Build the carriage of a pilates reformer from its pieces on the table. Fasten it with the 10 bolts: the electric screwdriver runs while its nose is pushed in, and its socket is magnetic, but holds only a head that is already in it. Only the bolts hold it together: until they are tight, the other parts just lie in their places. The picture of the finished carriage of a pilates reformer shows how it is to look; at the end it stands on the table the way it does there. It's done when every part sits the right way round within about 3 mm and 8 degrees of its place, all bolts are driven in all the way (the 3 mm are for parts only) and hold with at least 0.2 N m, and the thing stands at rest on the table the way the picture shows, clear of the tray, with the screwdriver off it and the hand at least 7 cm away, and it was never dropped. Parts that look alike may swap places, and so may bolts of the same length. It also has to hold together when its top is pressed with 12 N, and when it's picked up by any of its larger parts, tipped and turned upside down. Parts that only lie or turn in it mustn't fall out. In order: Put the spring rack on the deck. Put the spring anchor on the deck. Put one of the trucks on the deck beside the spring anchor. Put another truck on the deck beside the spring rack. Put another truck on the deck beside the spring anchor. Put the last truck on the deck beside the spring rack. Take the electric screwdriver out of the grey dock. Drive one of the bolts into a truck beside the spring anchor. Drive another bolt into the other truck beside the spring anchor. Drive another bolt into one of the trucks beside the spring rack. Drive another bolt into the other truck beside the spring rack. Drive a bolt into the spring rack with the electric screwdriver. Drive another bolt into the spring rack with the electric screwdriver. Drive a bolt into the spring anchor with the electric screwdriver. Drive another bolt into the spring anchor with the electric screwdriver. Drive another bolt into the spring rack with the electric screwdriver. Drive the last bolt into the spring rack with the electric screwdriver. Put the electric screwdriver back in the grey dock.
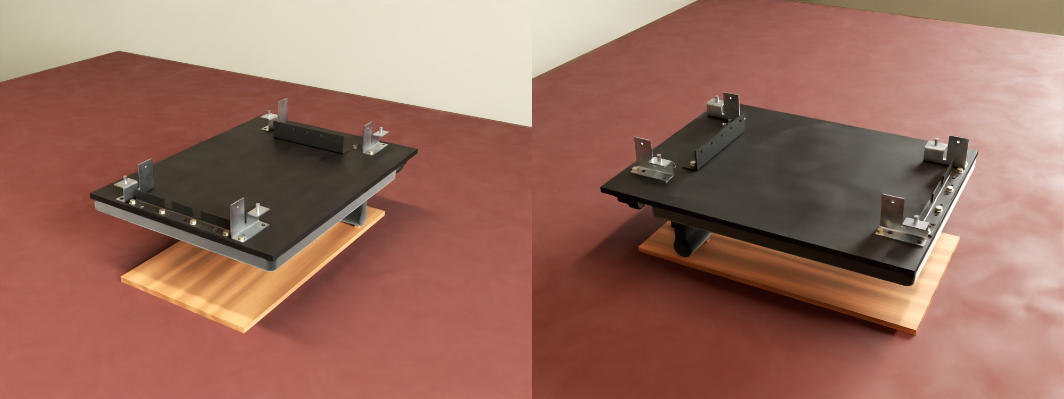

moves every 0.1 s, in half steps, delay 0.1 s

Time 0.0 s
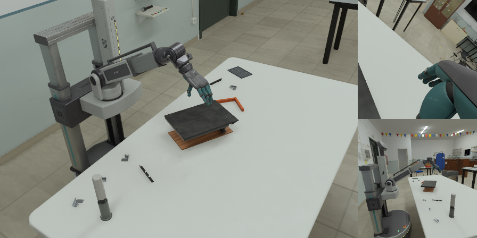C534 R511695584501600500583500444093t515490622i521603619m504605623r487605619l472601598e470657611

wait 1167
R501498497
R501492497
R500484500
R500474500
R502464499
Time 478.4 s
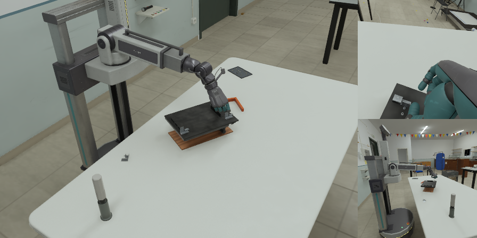C534 R543732613527592528535518408010t517527604i517568606m506536586r491531578l482532570e495679636

R496498498 B481475500
B476469500
B472464500
B468459500
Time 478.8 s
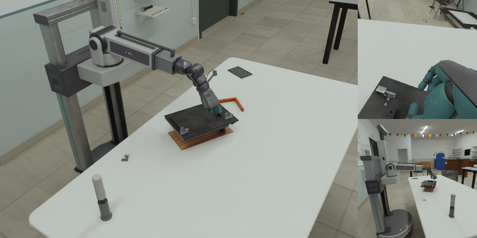C534 R531732609527592528535518408010t517527604i517568606m506536586r491531578l482532570e483679632

B465455500
B462452500
B461450500
B462450501
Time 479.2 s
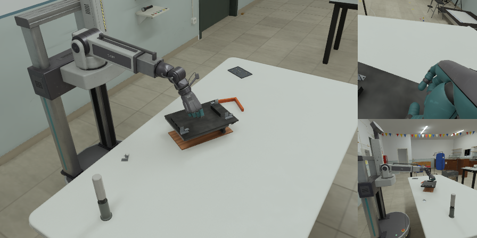C534 R508731601527592528535518408010t517527604i517568606m506536586r491531578l482532570e461679625

B463451501
B464454500
B466457500
B470462500
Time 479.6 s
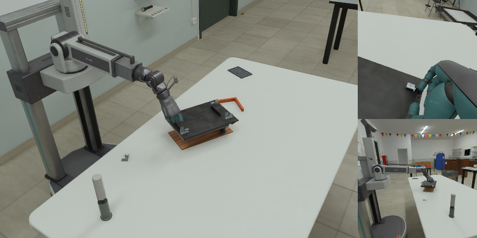C534 R483731593527592528536518408010t517527604i517568606m506536586r491531578l482532570e436679617

B474467500
B479473500
B484479500
B490487500
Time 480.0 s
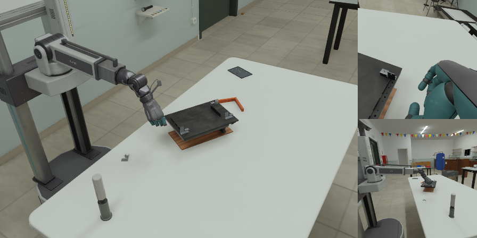C534 R466731588527592528536518408010t517527604i517568606m506536586r491531578l482532570e419679612

hold
hold
hold
hold
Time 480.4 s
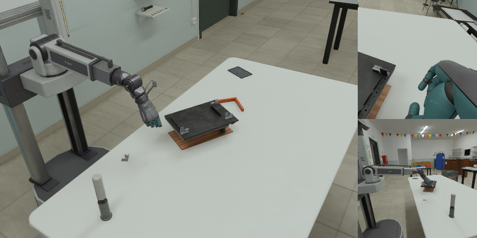C534 R462731587527592528536518408010t517527604i517568606m506536586r491531578l482532570e415679610

hold
hold
hold
hold
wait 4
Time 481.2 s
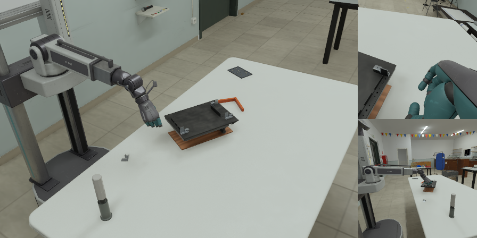C534 R462731587527592528536518408010t517527604i517568606m506536586r491531578l482532570e415679611

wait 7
R498502497500498500500t500498500i500503500
R494504494501494502500t500497500
R488508491501488502500
R480512486502482503500
R471518482500476504500
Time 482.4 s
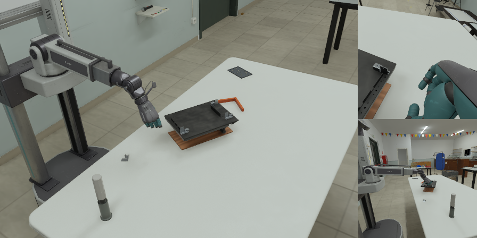C534 R461732586525592529540518410014t517524604i517571606m506536587r491531578l482532570e414679609

R466522478501470506500
R462522474501466506500
R461524472502464508500
R462524474502464508500
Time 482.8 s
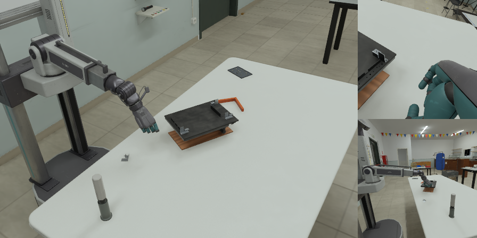C534 R454736582515593534557520420014t517524604i517571606m506536587r491531578l482532570e409682601

R463524473502464508500
R462524474502464508500
R463526475502464508500
R463526475501464506500
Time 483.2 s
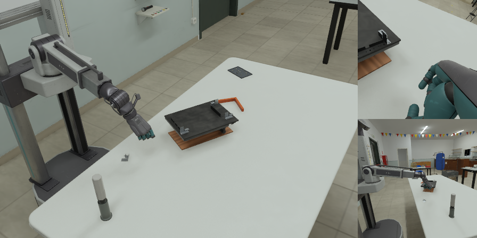C534 R445742577500593537575525438014t517524604i517571606m506536587r491531578l482532570e404685590

R463524475502464508500
R463522475502466508500
R463524475502466508500
R461524476502464508500
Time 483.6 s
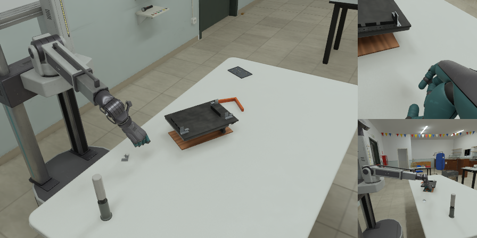C534 R436747572486592536587529460014t517524604i517571606m506536587r491531578l482532570e401689580

R462526478502464508500
R465524479501466506500
R468520481501470506500
R474516483501476506500
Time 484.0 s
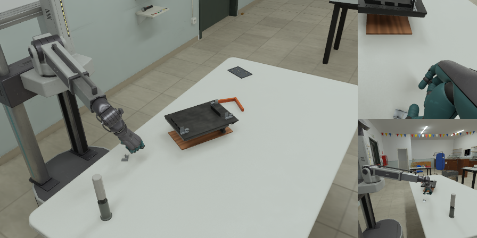C534 R427752567473591531593534484014t517524604i517571606m506536587r491531578l482532570e400693571

R481512488500482504500
R489508493499488503500
hold
R499502498501500502500
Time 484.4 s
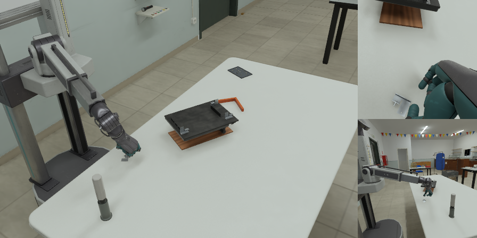C534 R423755564466590527593536497014t517524604i517571606m506536587r491531578l482532570e399695568

hold
R502500499
hold
hold
hold
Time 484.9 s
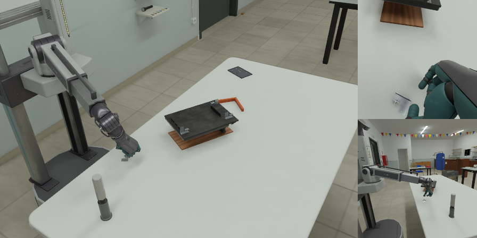C534 R423755564465590527593537497014t517524604i517571606m506536587r491531578l482532570e399695567

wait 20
R497504499
R489512502
R479522503500498500500
R471534505
R468538505
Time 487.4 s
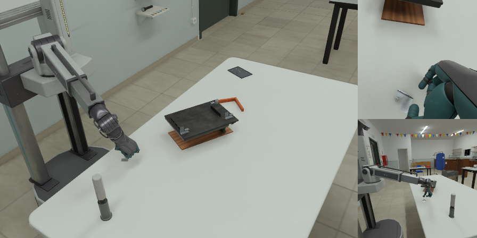C534 R420757565465590527593537498014t517524604i517571606m506536587r491531578l482532570e397697568

R476532502
R487524501500498500500
R498518501
R504514500
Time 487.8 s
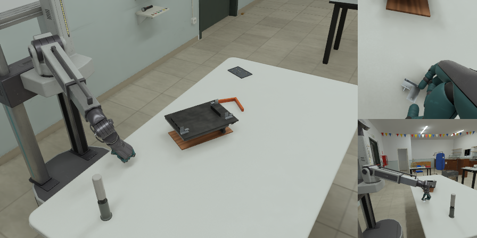C534 R415764565465590527593537499014t517524604i517571606m506536587r491531578l482532570e393703568

R509512499
R511510498
R513510499
R513510499
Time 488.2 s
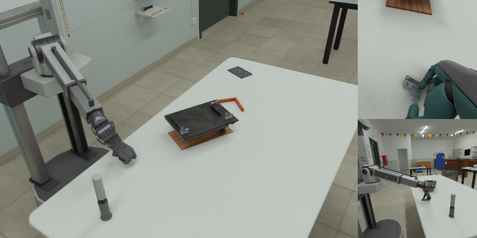C534 R417767566465590527593537499014t517524604i517571606m506536587r491531578l482532570e394705568

R511510498
R508506498
R506498499
R504488500
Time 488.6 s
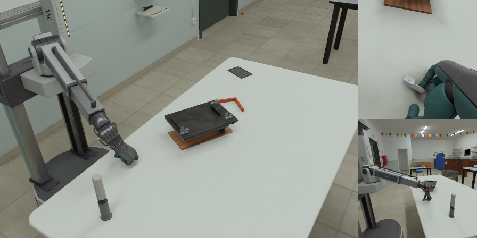C534 R419769565465590527593537499014t517524604i518570605m506536587r491531578l482532570e396707568

R502480499
R500478500497500499500t500503500i500497500
R501484502492498493500t500505500i500495500
R502488503484498488500
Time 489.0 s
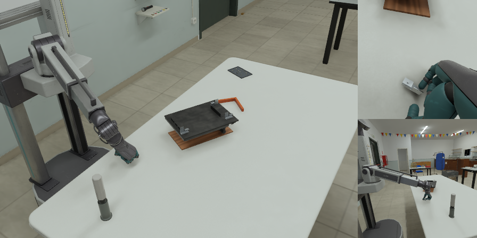C534 R419765565465590526593536498014t517524604i517571606m506536587r491531578l482532570e396704569

R502490503478496485500t500504500i500495499
R503490505474494483500i501495499
R504490507473494481500
R504490507475494480500t500502500
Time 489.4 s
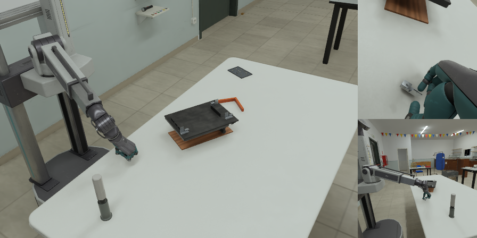C534 R420763566474596511596526496006t517530604i518565605m506536586r491531578l482532570e392701577

R503490505475494480500t500503500
R505492504473496481500t500500499i500499499
R505492504473496481500t501503497i501494497m500500498r500499498l501500499
R503492505474496483500t501508496i502490495m501498496r500499496l502499496
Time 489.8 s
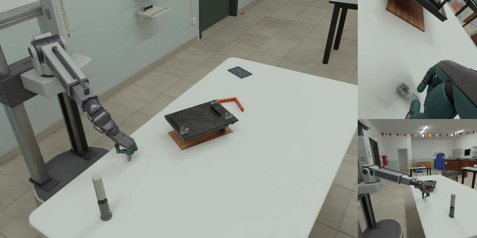C534 R421761566488599491599512496002t517532604i519563605m506536586r491531578l482532570e385700587

R502494503478496485500t501510496i502490495m501498496
R501496502484496488500t500499502i499505502m500501502r500501501l500501502
Rl500501502
hold
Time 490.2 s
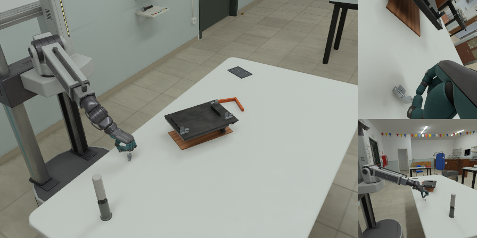C534 R422759567499597475600500498000t518539601i520554600m507534583r492531575l483531567e381701595

Rl500500502
hold
hold
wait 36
R502510496
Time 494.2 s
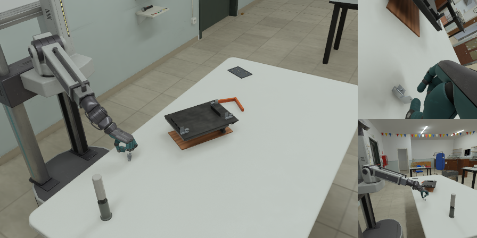C534 R422759567500597475600500498001t518533604i519563604m506536587r491532578l482532570e380701595

R504520495497500499500
R503524494
R503524494
R502522492
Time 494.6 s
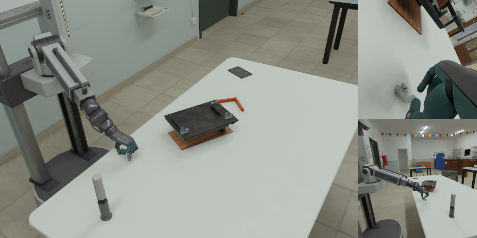C534 R423763566500596473600499498001t518533604i519563604m506536587r491532578l482532570e381704595

R501518495
R501510497
hold
hold
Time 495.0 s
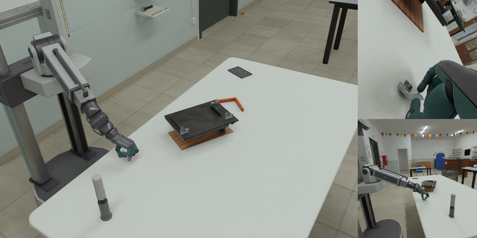C534 R423766565500596473600499498001t518533604i519563604m506536587r491532578l482532570e381707593

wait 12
Rt499504500i500497500
Rt499505500i500496500
hold
Ri500495499
Ri501495499
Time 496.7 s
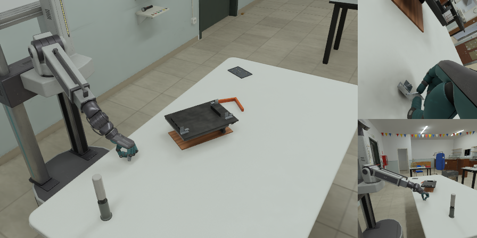C534 R423766565500596473600499498000t517538604i519559604m506536587r491532578l482532570e381707593

Rt501501500i501495499
Rt501502500i501496499
Rt500503500
Rt500503500
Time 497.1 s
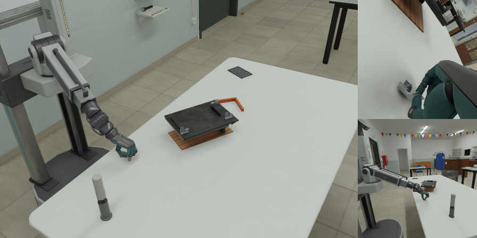C534 R423766565500596473600499498000t518539604i520554603m506536587r491532578l482532570e381707593

Rt500500499i500498499r500499499
Rt500501498i500497498m500498496r500499496l501500497
Rl501499496
Rt501503498i501496498m500498496r500499496
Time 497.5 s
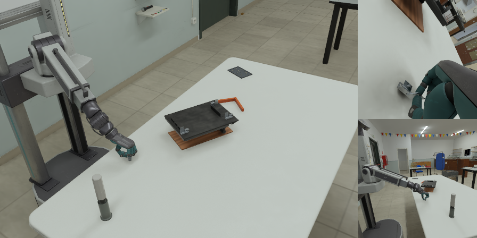C534 R423766565500596473600499498000t517540604i520553603m506535585r492531577l482532569e381707593

Rm500498496r500499496l501499496
Rm500498496r500499496
Rm501499496r500499496l501500497
Rm501499497r500499496l501500498
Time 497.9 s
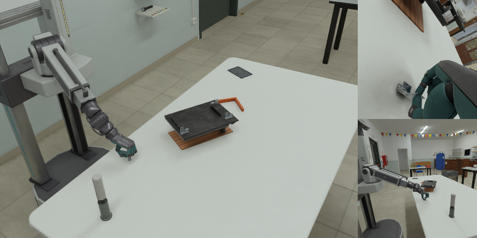C534 R423766565500596473600499498000t518540603i520552602m506533580r492530572l483531564e381707593

R499494498m500500497r500499496l501500498
R499484498m500500497
R501476497r500500497
R502474499
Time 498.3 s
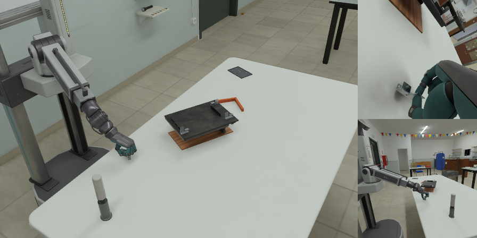C534 R423764565500596473600499499000t518540604i520552602m507533576r492529569l483530561e381706593

R502480499
hold
hold
hold
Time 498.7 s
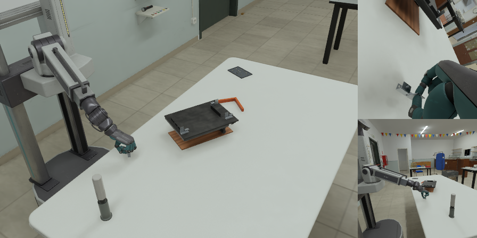C534 R423760565500596473600499498000t518540604i520552602m507533576r492529569l483530561e381703594

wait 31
Rt501504498
hold
hold
hold
R503496501500498500500
R508488507500492500500
R515478514501486502500
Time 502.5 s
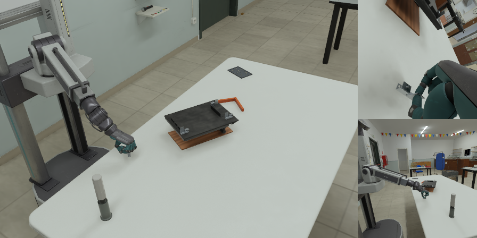C534 R423760565501596473600499500000t518540603i520552603m507533576r492529569l483530561e381702594

R523468519501480502500
R530462524500472500500
R534460531500468500500
R536458535500466500500
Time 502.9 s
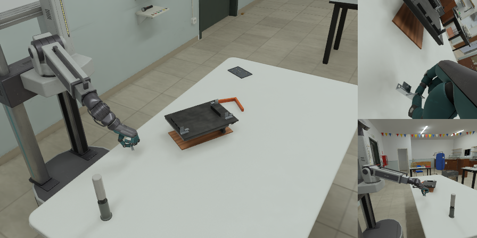C534 R429753570504596473599500517000t518540603i520552603m507533576r492529569l483530561e384697594

R537460536501464502500
R539464535503462501500
R540468533503462501500
R538472534501464502500
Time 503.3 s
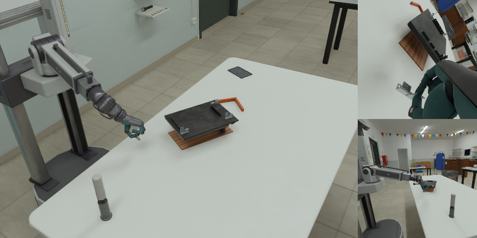C534 R437744578510596475591501542000t518540603i520552603m507533576r492529569l483530561e390690594

R538472534500464500500
R538474534502464499500
R540476533503464501500
R540480533501464502500
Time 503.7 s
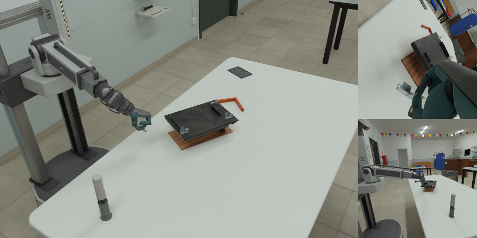C534 R445738586516596479576502565000t518540603i520552603m507533576r492529569l483530561e399685593

R538482534501464502500
R538482534503464501500
R540482533503464501500
R540486533500464500500
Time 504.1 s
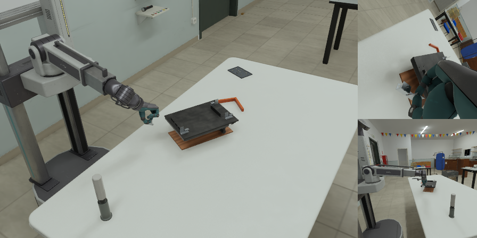C534 R453734593520597484556502583000t518540603i520552603m507533576r492529569l483530561e410682593

R539488535500464500500
R539490535501464502500
R540492533501464502500
R539496531501464502500
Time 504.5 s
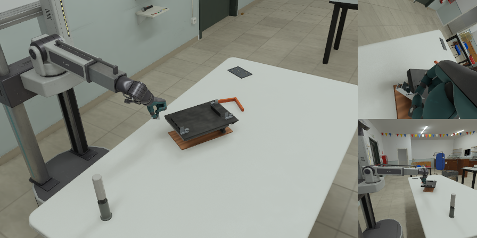C534 R462732601523597489532503595000t518540603i520552603m507533576r492529569l483530561e423679594

R538498534503464501500
R540500533503464501500
R540500533500464500500
R538504534500464500500
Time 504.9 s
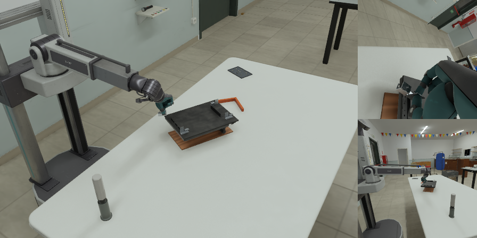C534 R470731609525597496505503600000t518540603i520552603m507533576r492529569l483530561e437679596

R537506532501466502500
R533508529501470502500
R526510522500476500500
R519512517500482500500
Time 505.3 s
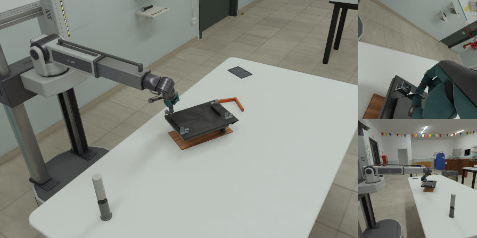C534 R478733616525597502482503598000t518540603i520552603m507533576r492529569l483530561e451680600

R514510513501486502500
R509506508501490502500
hold
hold
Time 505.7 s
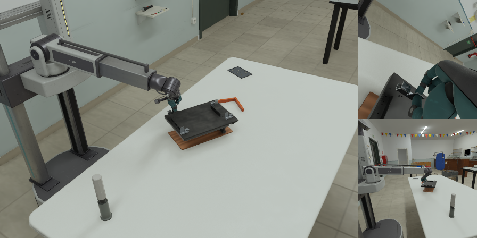C534 R480735619524597504472503596000t518540603i520552603m507533576r492529569l483530561e457682602

hold
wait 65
R499502498499500498500
R496510498
R496520498496500498500
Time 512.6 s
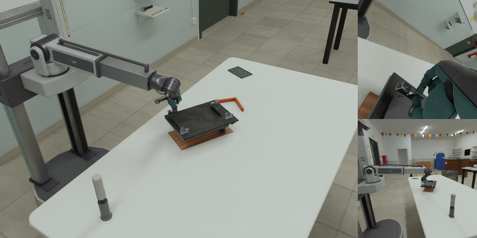C534 R480735619524597504473503596000t518540603i520552603m507533576r492529569l483530561e457682602

R498524497
R499524498497498499500
R499518498
R500512500
